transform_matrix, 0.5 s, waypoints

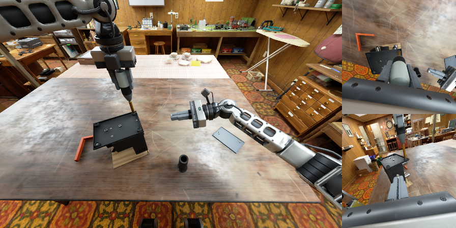R 440 -12 216, 0 98 -21, 100 0 0, 2. L 479 167 341, 0 1 -100, 9 -100 -1, 37. Base. Head 0 46. Camera 120 0 564, 70 0 -72, 0 -100 0
right matrix: 0.000 1.000 0.001 0.440 0.215 0.000 0.977 -0.012 0.977 0.000 -0.215 0.216; gripper: 0.002
left matrix: 0.996 0.089 -0.002 0.479 0.089 -0.996 0.007 0.167 -0.001 -0.007 -1.000 0.341; gripper: 0.037
base: 0.000 0.000 0.000
head: 0.000 0.801

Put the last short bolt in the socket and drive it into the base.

right matrix: 0.000 1.000 0.001 0.442 0.224 -0.001 0.975 -0.012 0.975 0.000 -0.224 0.216; gripper: 0.000
left matrix: 0.996 0.087 -0.001 0.480 0.087 -0.996 0.004 0.167 -0.001 -0.004 -1.000 0.334; gripper: 0.027
